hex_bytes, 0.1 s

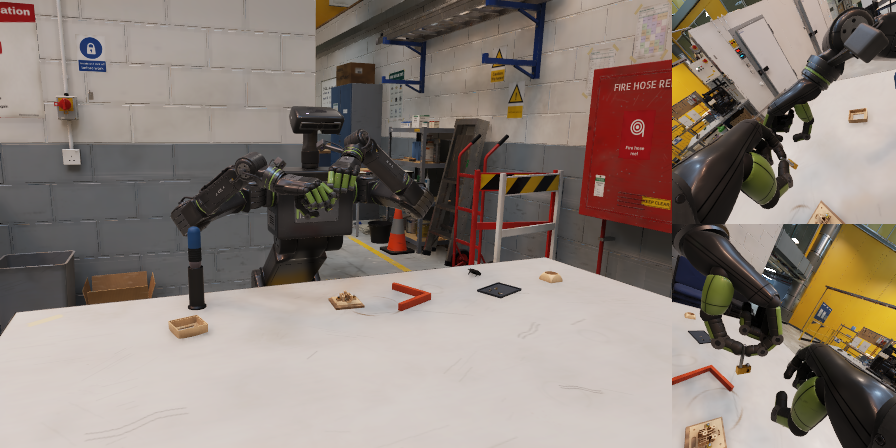R -28 216 1217, 50 87 -2, 79 -46 -40, 10, tips 17 30 107, 18 65 108, 6 44 74, -10 40 66, -21 39 60. L -8 191 1287, -19 94 -27, 21 31 93, 0, tips 17 -40 106, 19 -55 107, 7 -44 65, -10 -42 58, -22 -41 52. Base. Camera 468, 0 19 98, 100 -1 0

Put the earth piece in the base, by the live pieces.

7FD803804800800800E6B8008008008008008008008008008008008008008008007FC7FE803800800800FFF80F7FB7F680080080080080080080080080080080080080387C800
